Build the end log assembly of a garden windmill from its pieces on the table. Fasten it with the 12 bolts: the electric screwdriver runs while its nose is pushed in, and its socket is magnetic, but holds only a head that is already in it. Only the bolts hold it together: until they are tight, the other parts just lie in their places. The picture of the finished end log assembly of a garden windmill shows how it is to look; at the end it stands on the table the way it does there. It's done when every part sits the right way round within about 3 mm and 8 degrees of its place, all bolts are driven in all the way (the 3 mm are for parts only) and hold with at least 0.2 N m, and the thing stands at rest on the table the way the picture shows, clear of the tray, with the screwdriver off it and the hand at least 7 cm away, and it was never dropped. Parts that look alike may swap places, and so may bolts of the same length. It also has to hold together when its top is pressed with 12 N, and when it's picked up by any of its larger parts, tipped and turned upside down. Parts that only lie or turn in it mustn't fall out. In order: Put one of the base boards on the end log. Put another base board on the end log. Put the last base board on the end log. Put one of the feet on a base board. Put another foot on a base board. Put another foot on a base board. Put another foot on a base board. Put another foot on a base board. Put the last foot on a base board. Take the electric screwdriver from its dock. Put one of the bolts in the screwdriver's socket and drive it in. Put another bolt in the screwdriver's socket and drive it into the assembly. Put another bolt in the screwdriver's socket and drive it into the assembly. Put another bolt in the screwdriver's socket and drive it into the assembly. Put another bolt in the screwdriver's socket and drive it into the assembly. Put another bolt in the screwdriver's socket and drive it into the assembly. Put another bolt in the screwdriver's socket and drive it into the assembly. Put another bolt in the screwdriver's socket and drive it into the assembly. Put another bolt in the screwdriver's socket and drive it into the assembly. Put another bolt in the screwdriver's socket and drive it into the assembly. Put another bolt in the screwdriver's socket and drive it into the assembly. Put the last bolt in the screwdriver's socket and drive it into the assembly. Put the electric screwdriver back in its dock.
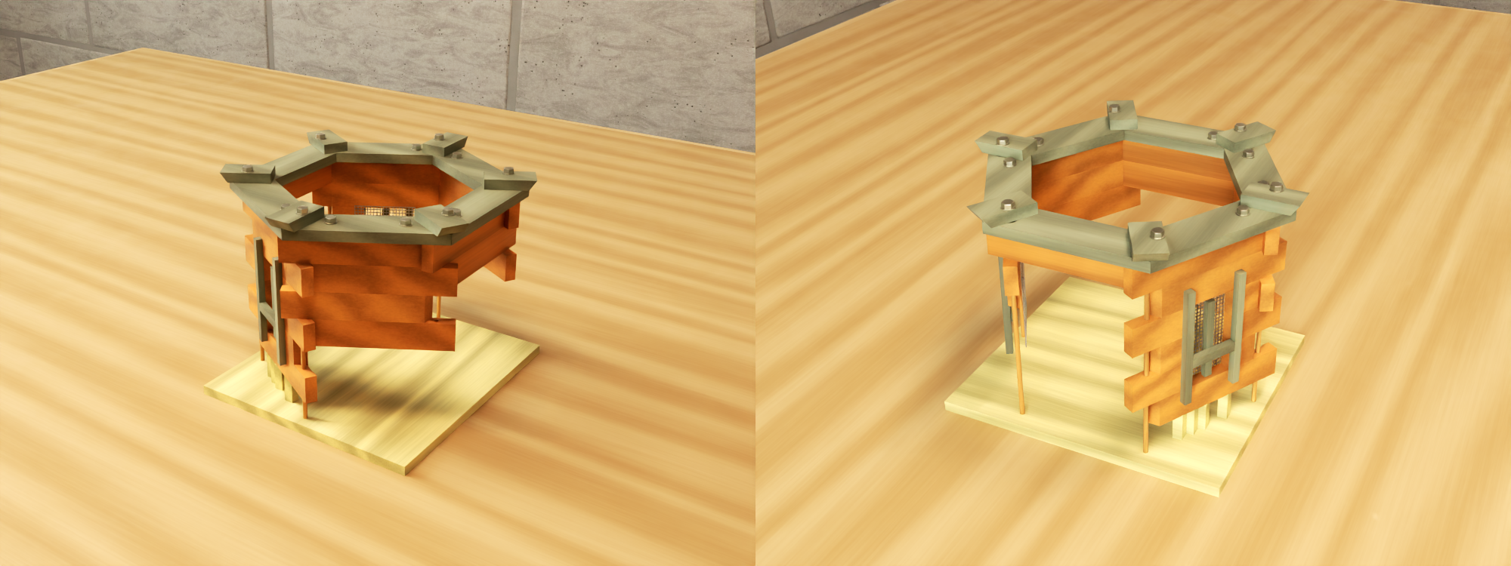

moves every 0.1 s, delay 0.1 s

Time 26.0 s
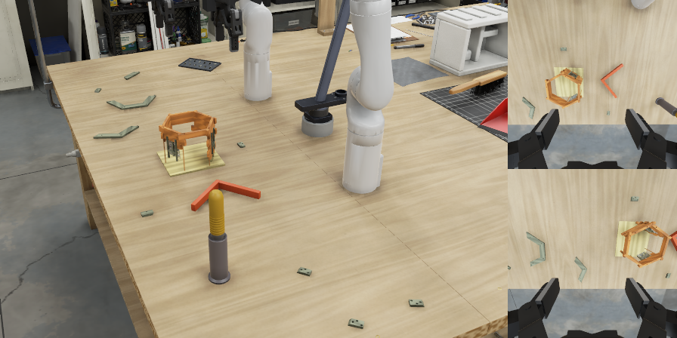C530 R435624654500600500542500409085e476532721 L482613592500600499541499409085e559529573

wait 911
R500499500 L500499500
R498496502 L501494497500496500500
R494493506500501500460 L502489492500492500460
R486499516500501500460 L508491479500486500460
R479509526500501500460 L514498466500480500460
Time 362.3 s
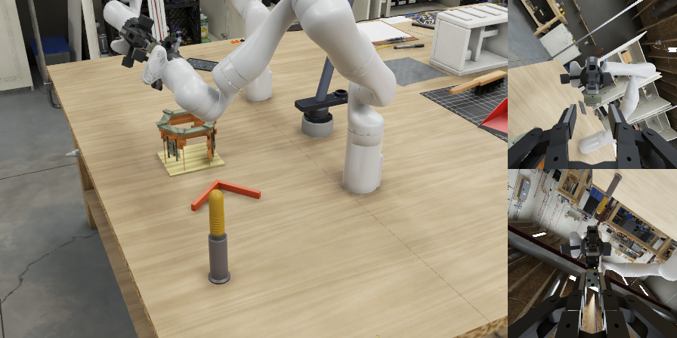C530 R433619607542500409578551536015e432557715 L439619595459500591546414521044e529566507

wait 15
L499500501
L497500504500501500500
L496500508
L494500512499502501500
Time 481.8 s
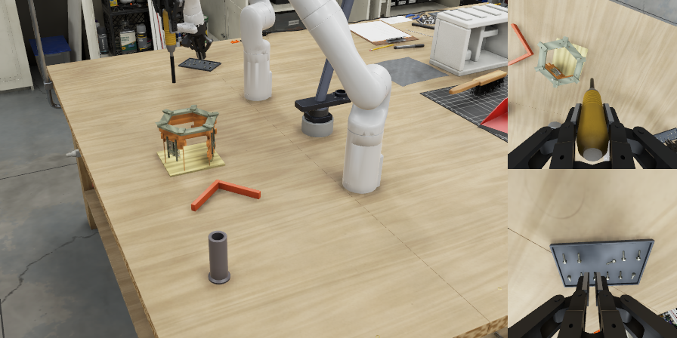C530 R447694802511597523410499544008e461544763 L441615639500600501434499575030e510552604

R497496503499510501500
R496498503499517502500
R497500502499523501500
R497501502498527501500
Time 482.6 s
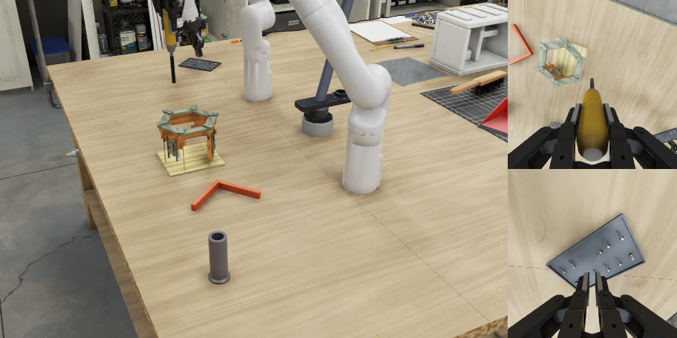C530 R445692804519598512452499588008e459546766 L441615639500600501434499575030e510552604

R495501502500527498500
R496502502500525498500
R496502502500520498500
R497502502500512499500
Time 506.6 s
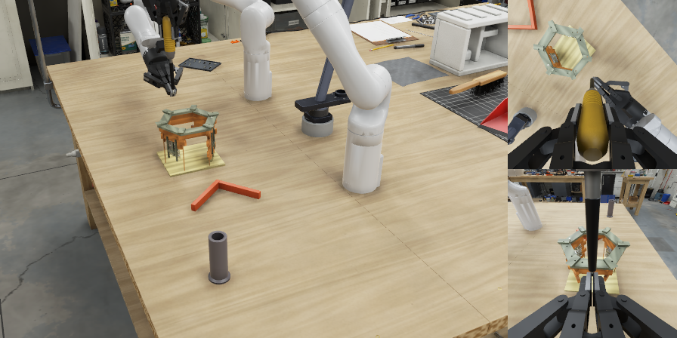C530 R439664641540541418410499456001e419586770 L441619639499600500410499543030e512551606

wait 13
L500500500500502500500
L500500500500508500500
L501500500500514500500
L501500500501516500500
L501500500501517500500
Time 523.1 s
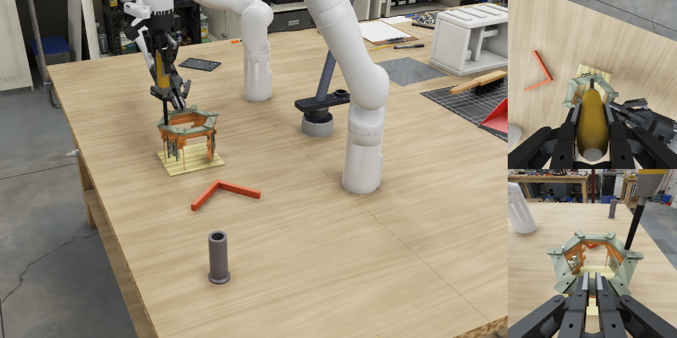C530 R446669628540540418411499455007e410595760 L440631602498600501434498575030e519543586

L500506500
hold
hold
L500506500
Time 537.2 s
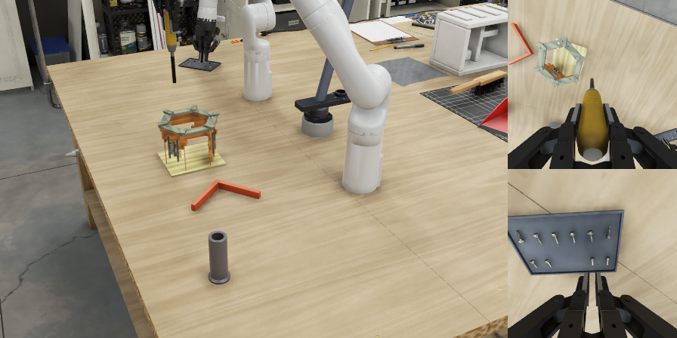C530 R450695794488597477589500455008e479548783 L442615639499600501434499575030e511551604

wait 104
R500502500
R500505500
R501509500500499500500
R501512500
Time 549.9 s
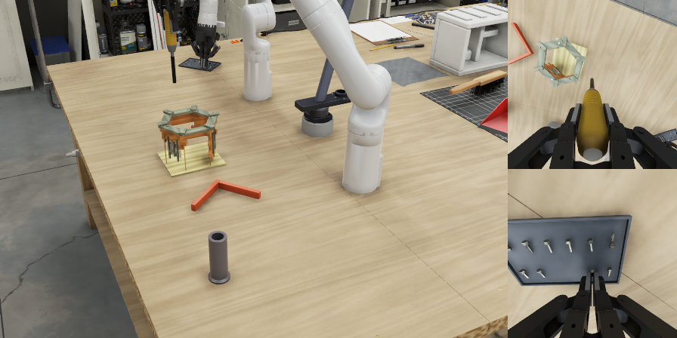C530 R450700794489597477590500457001e477551787 L442615639499600501433499574030e511551605

R505472496500493500500e513483481 L499500501500487500500
R509467491498487501500 L500499500500486500500
R511466487497481502500 L500499499500489500500
R512469482496476503500 L500499500500493500500
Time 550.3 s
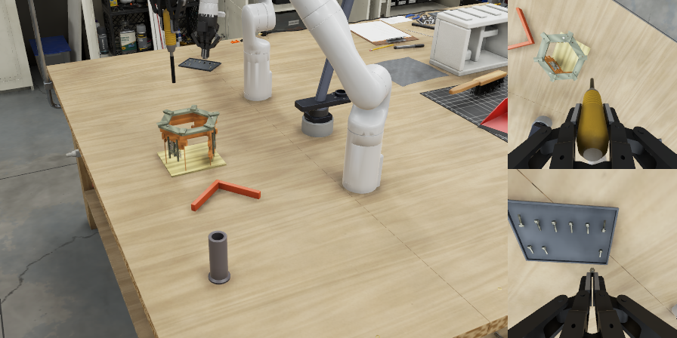C530 R453688792491596475595501469001e482545780 L441615640499600501421499561030e511552605

R513471479496473503500
R514474477495472504500 L500500500500499500500
R513476475495472505500
R512478472494473505500
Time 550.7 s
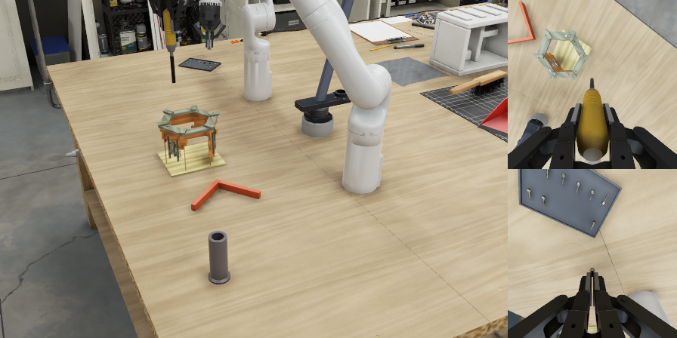C530 R458678784496595469600505503001e489539771 L441615640499600501418499557030e511552606

R511478470494473506500
R510479469494473506500
R509480468493473507500
R508482465492474507500
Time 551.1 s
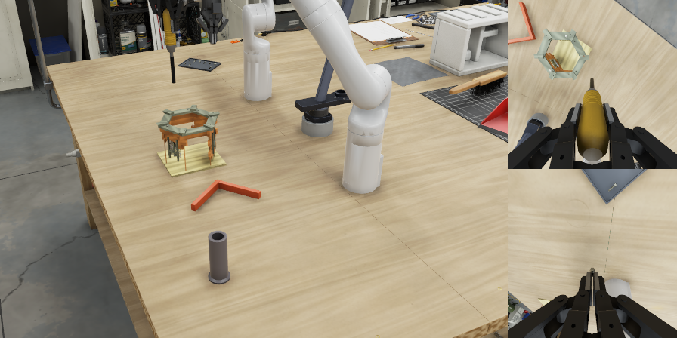C530 R463667770503592461588516545001e493535763 L441615640499600501418499557030e511552606

R507485463492475508500
R504487463492475508500
R503488464491475509500e505498495
R501489465491475510500
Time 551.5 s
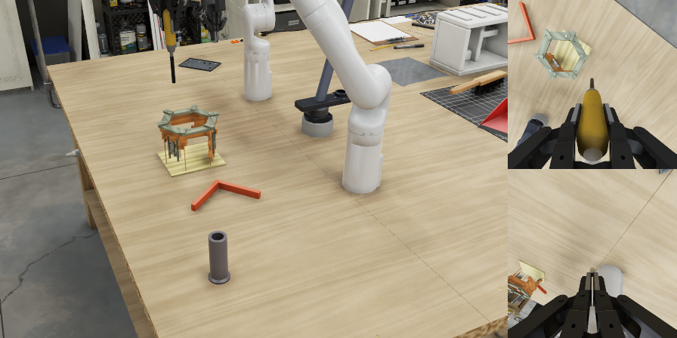C530 R465661755509588453562532572001e496533757 L441615640499600501418499557030e511552606

R500491463490475510500
R498492462490476510500
R498493460489476511500
R498495460489477512500
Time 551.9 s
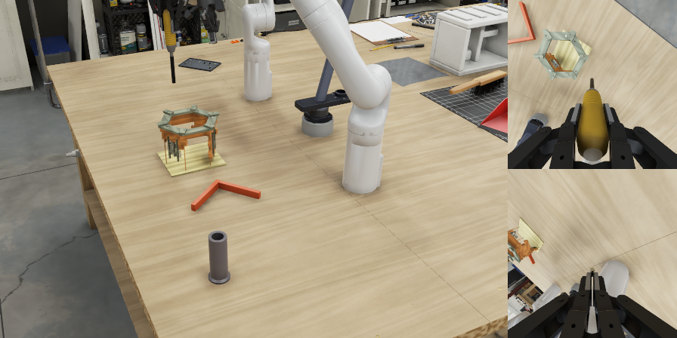C530 R465657739516583446527549583001e497532755 L441615640499600501418499557030e511552606

R496497461489477512500
R494499462488478512500
R492500463488478513500e490508522
R491501463488479514500
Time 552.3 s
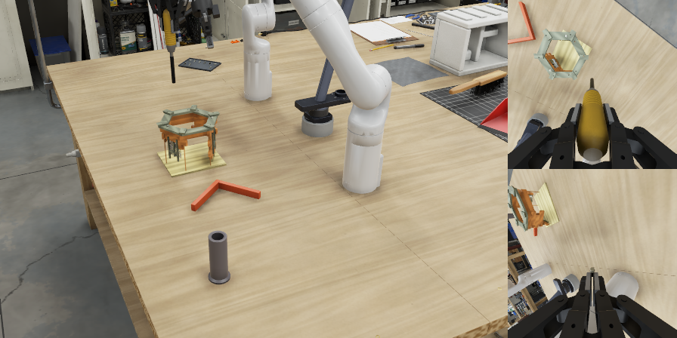C530 R463656725521578441493562578001e494533757 L441615640499600501418499557030e511552606

R491502464487480514500
R490504465487480514500
R490506465487480515500
R489506464486481515500
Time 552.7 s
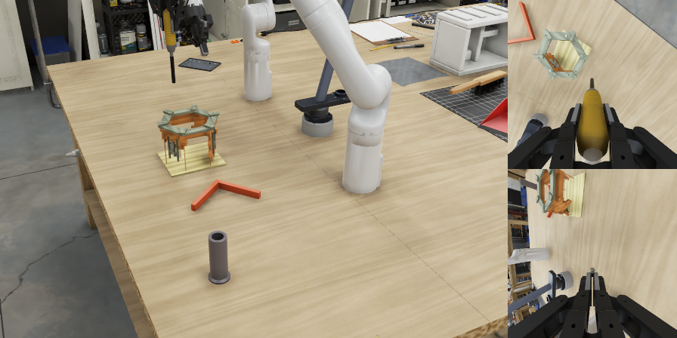C530 R458658707526570434454569555001e486538769 L441615640499600501418499557030e511552606

R488504464486482516500
R486504464486482516500
R485506465485482516500
R484508466485483517500
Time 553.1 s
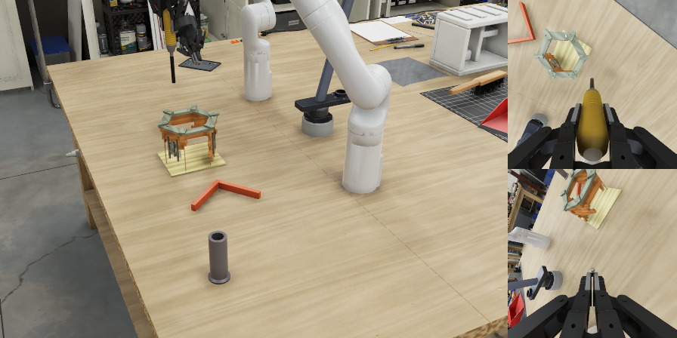C530 R454659694530564429429565528001e471549781 L441615640499600501418499557030e511552606

R483508466485484517500
R484507465485484517500
R484508466484485518500
R485509466484485518500
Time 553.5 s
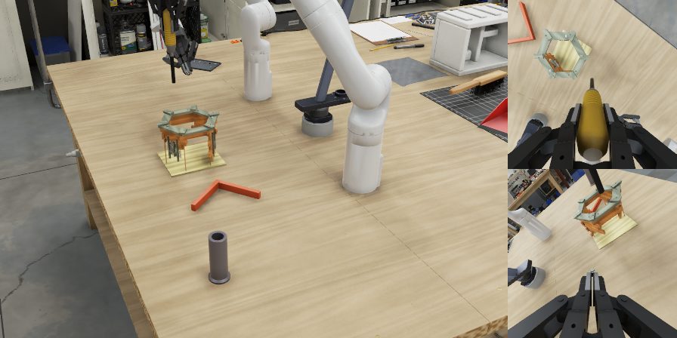C530 R446663677535554424411545491001e451566789 L441615640499600501418499557030e511552606

R484509466484486518500
R486508465484487517500
R487508465485489516500
R489507465488491514500
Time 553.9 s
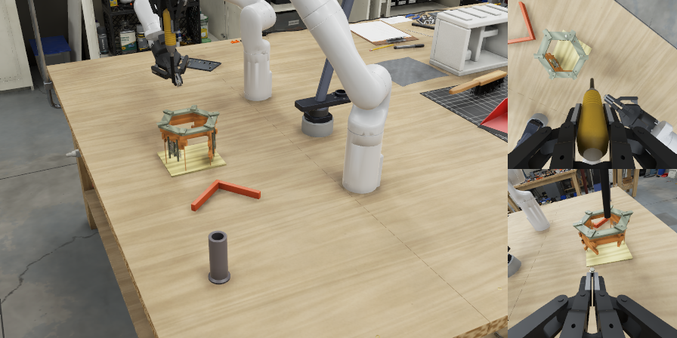C530 R440666662539545420408516464001e433586790 L441615640499600501418499557030e511552606

R491504464491494510500
R496500465495497505500
R501494470498499502500
R504491477
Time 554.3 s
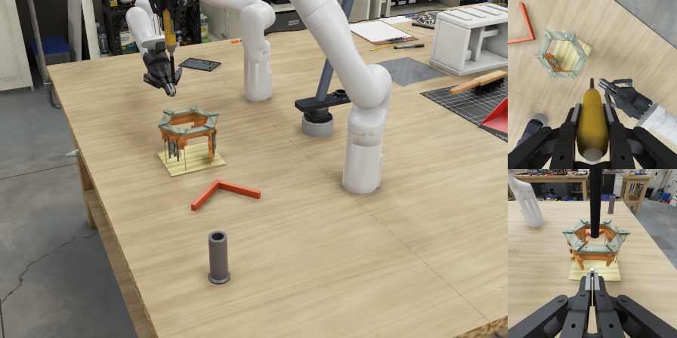C530 R437667647541541418411500455001e420599783 L441615640499600501418499557030e511552606

R505492485
R505495492
R502498497
hold
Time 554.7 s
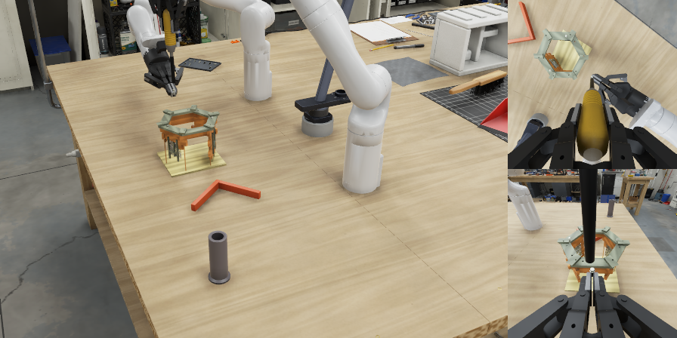C530 R439665642540541418410499456001e417597777 L441615640499600501418499557030e511552606

hold
hold
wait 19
L500501499500506500500
L499505497500515500500
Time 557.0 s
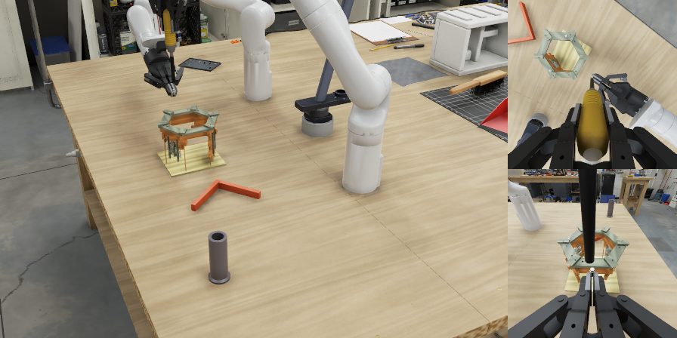C530 R439665641540541418410499456001e417597777 L441615640499600501418499557030e511552606

L498508497500521500500
L498507499501522500500
L500506500500521500500
L500504500500521501500
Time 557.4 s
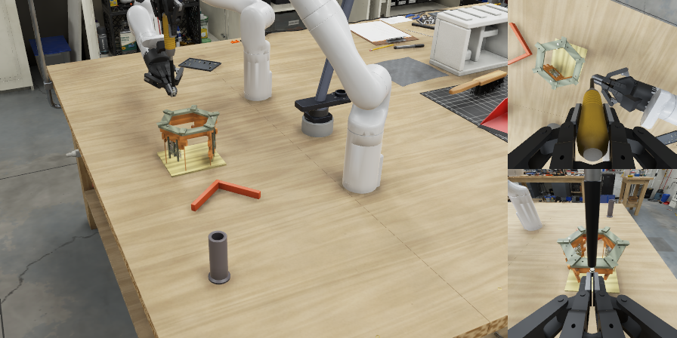C530 R439665641540541418410499456001e417597777 L441618639500600501433499574030e510552604

L501502501500515500500
L500500500500507500500
hold
hold
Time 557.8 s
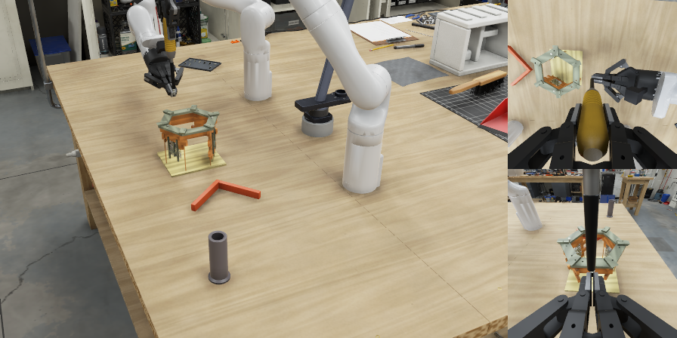C530 R439665641540541418410499456001e417597777 L441619639500600501454499589030e510551603

hold
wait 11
L500499501
L500499501499500500500
hold
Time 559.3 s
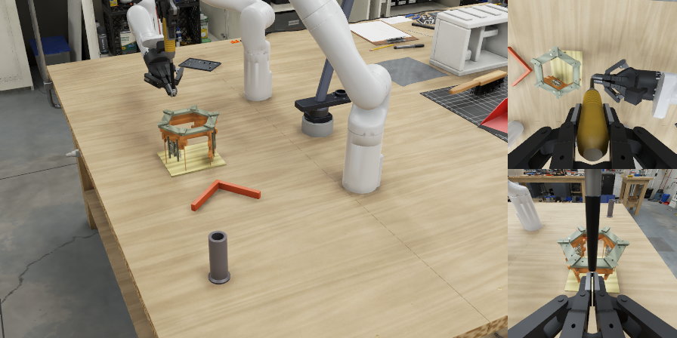C530 R439665641540541418410499456001e417597777 L441619639500600501454499589030e510552603

hold
hold
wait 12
L500500500
L500502500
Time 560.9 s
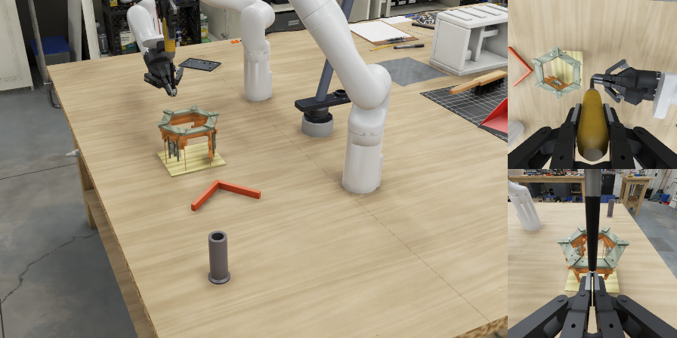C530 R439665641540541418410499456001e417597777 L441619639500600500454500589030e510552604

L500503500
hold
hold
R500499500
hold
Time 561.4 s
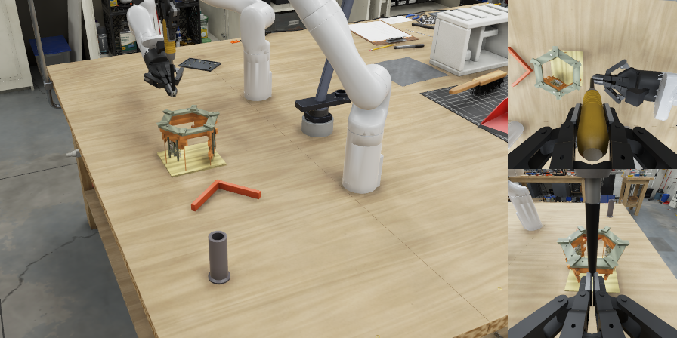C530 R439664641540541418410499456001e417597777 L441620639500600500454500589030e510552604

hold
L500500500
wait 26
R500500500500500500514
hold
R500501500
R500503501500500500495
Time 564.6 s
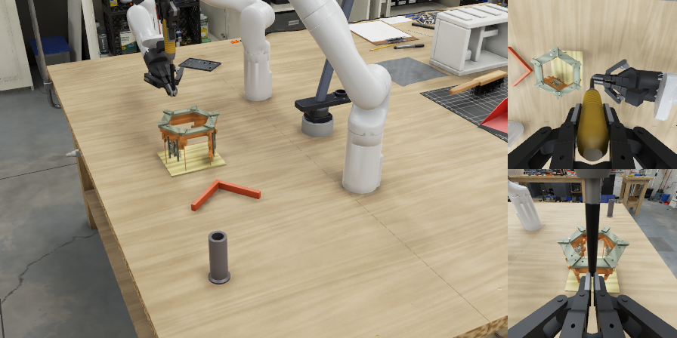C530 R439665641540541418410499456003e417597777 L441620639500600500454500589030e510552604

R500505501 L501498499500499500500
R499506501 L505498495500496500500
R499506500 L511499489500493500500
L516500483501492501500
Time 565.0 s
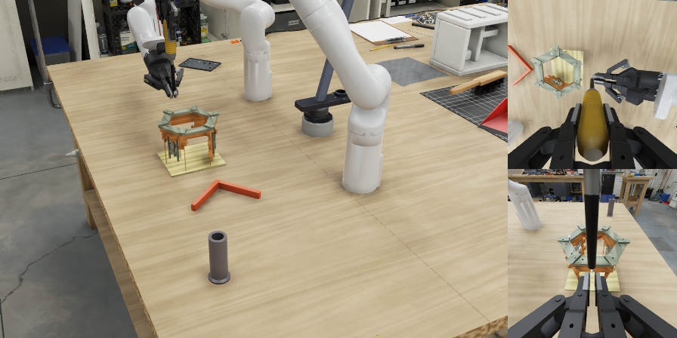C530 R439666642540541418410499456007e417599777 L442621638500600500452500588030e511551603

R501501499 L519502481501491500500
R502500496 L518505482500491500500
R504500490 L514509486500492500500
R507500483 L508508492500492500500
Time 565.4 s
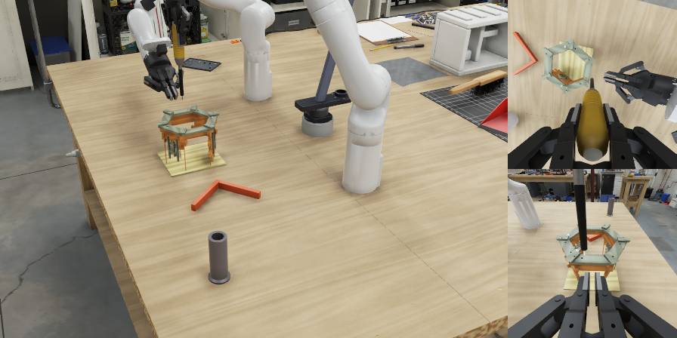C530 R439667641540541418410499456007e416600777 L449622631499600501441499581030e521543597

R509500478 L504505496500493499500
R510500476 L502503500500496499500
R510500477
R508501482 L500499500
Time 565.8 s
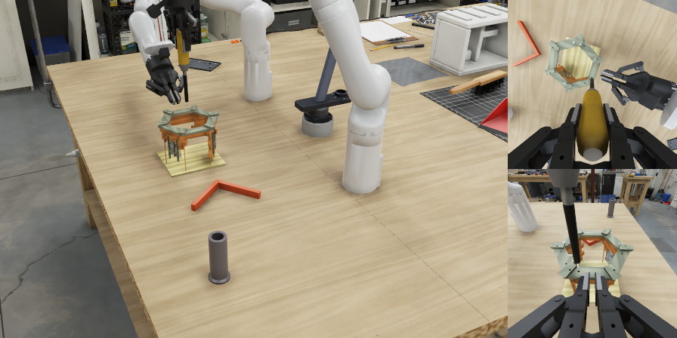C530 R442667634540541418410499456007e412600769 L451625629500600501434499575030e523542596

R505503489
R502503495
R500502499
R500501500
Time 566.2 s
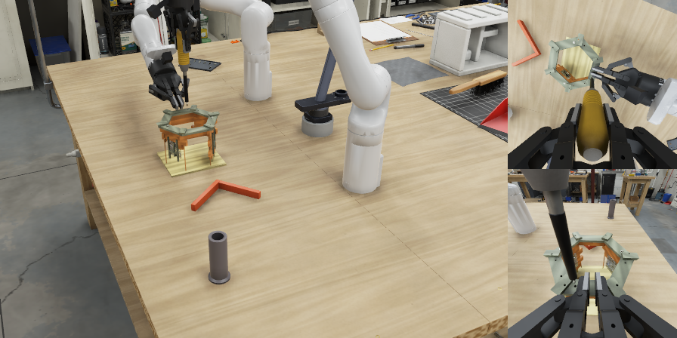C530 R445668627540541418410499456007e409601763 L451625629500600501434499575030e523542596

hold
hold
hold
hold
hold
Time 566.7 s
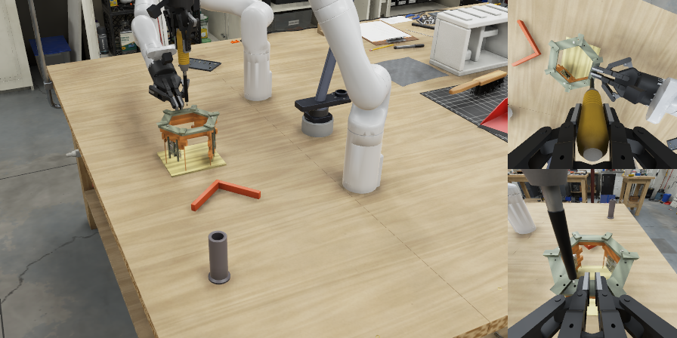C530 R445669627540541418410499456007e409602763 L451625629500600501434499575030e523542596

hold
hold
hold
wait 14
L500500501499500500500
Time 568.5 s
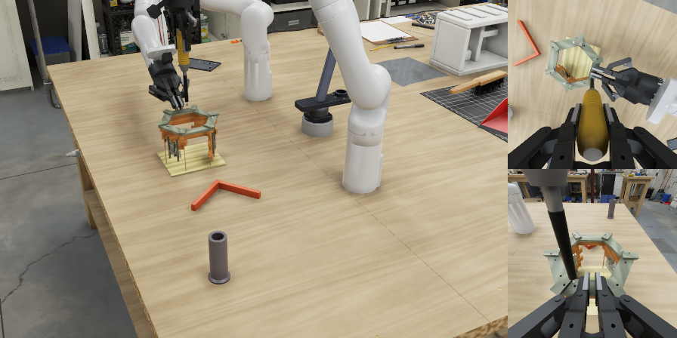C530 R445668627540541418410499456007e409602763 L451625629500600501434499575030e523542596

L500501501
L501502501
L501503500
L501505500
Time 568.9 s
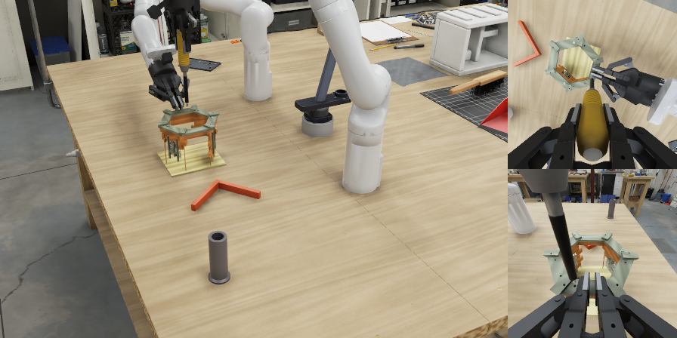C530 R445668627540541418410499456007e409602763 L451626629500600500434500575030e523542597

L500504500
L500502499
hold
hold
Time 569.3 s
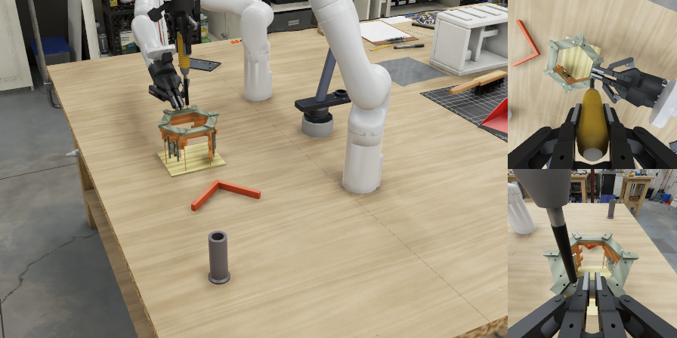C530 R445668627540541418410499456007e409602763 L451628629500600500434500575030e523542597

hold
hold
hold
hold
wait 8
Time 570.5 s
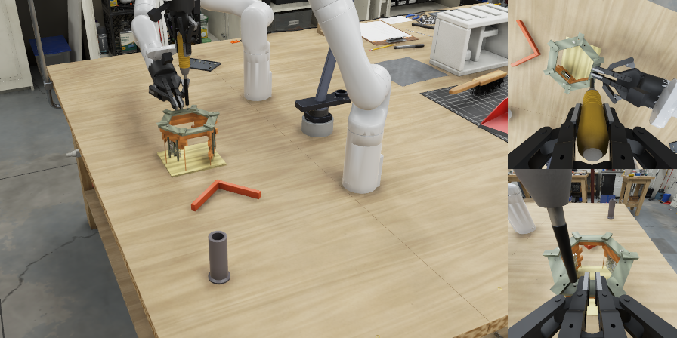C530 R445668627540541418410499456007e409602763 L451628629500600500434500575030e523542597

hold
L500500499501500500500
hold
hold
hold
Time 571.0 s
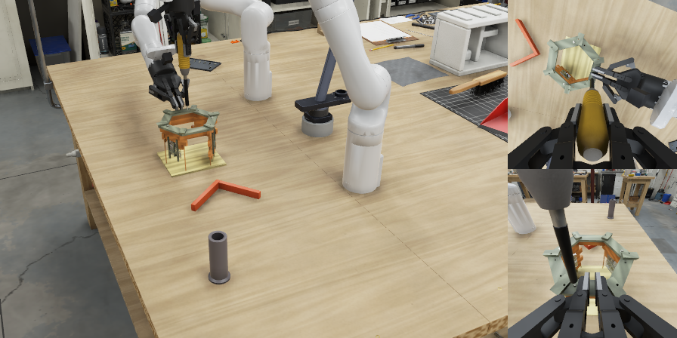C530 R445668627540541418410499456007e409602763 L451628628500600501434499575030e523542596

hold
hold
hold
hold
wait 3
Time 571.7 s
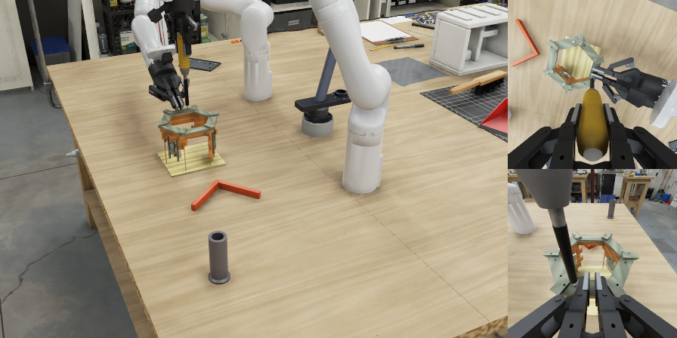C530 R445668627540541418410499456007e409602763 L451628629500600501434499575030e523542596

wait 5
L500500500
L500502500
L500502500
L500501500
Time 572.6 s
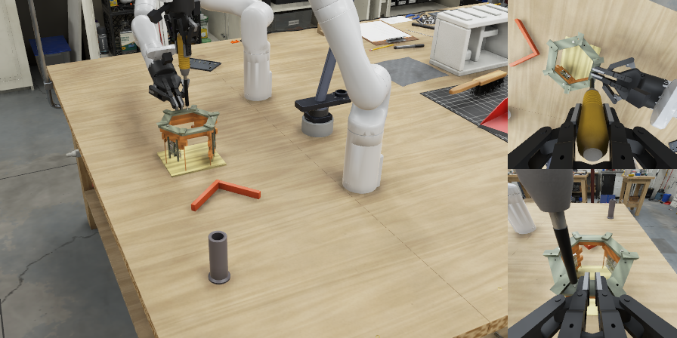C530 R445668627540541418410499456007e409602763 L451628629500600501434499575030e523542596

hold
L500500499
L500500499500500499500
hold
L500500500
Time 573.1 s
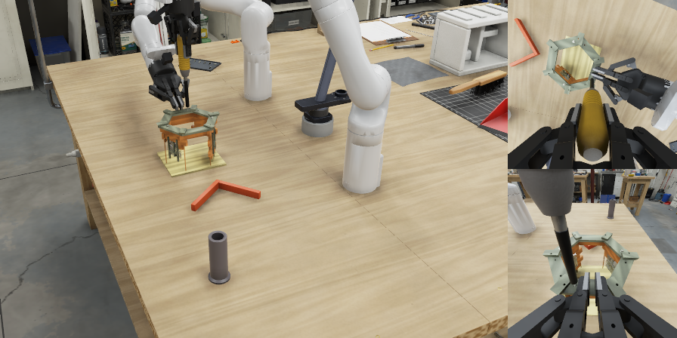C530 R445668627540541418410499456007e409602763 L451629628500600501434500575030e523542596

L500501500
L501502500
L501503499
L500503499
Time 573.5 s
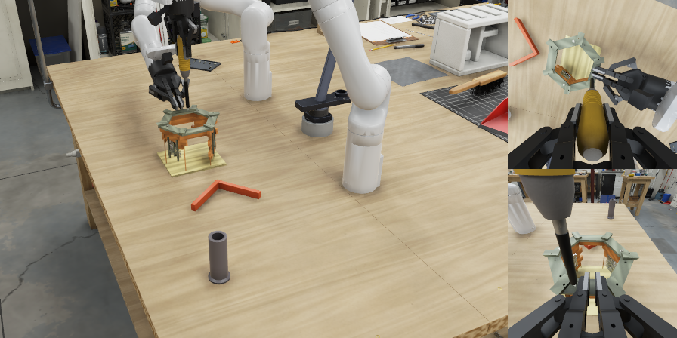C530 R445668627540541418410499456007e409602763 L451629628500600501434500575030e523542596

hold
L500500500
hold
hold
hold
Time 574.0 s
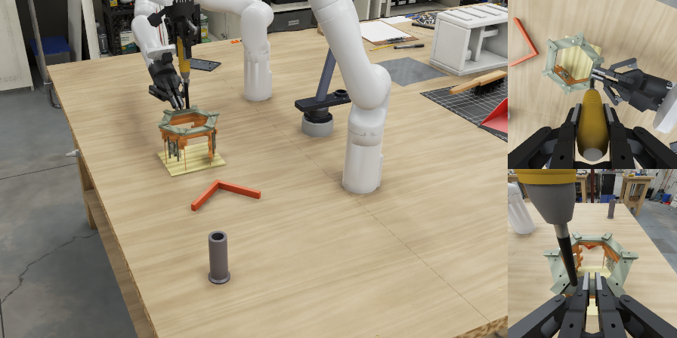C530 R445668627540541418410499456007e409602763 L451630628500600501434499575030e523542596

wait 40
R500501500 L500501500
R500502500 L500503500
R501503500 L500505500
R501503500 L500506500
R501504500 L500506500
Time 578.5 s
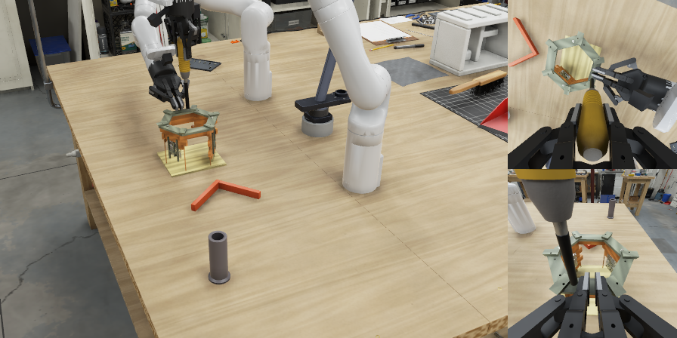C530 R445669627540541418410499456007e409602763 L451631628500600501434499575030e523542596

R501505500
R501506500
L500505501
hold
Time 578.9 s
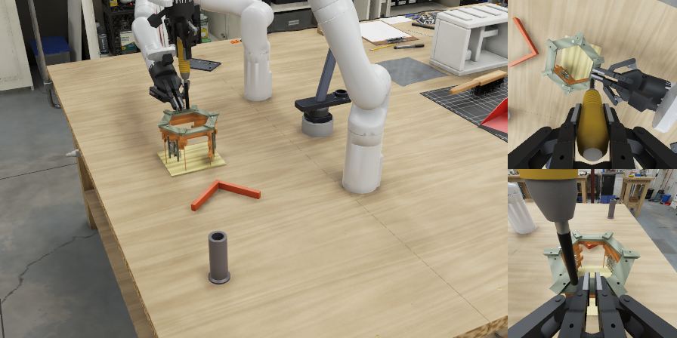C530 R445669627540541418410499456006e409603764 L451631628500600501434500575030e522542596

L500506500
R501507500
hold
L500506500
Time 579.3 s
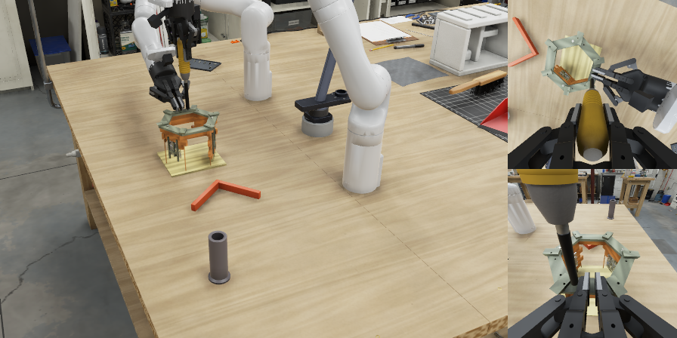C530 R445669627540540418410499456006e408604764 L451631628500600501434500575030e522542596

hold
hold
hold
hold
